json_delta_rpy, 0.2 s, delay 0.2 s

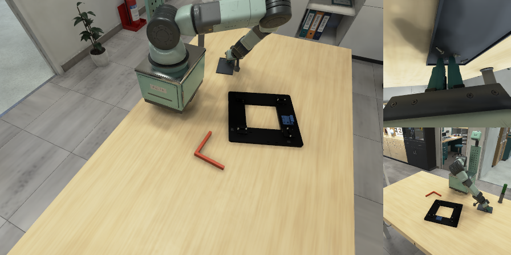R 144 402 21, -39 51 -76, -79 -61 0, 10. Camera 394 -654 743, -26 55 -79, 91 42 -1

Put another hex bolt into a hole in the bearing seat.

{"arm": {"position": {"x": -0.3, "y": -0.1, "z": 0.0}, "grip": 0.06}}
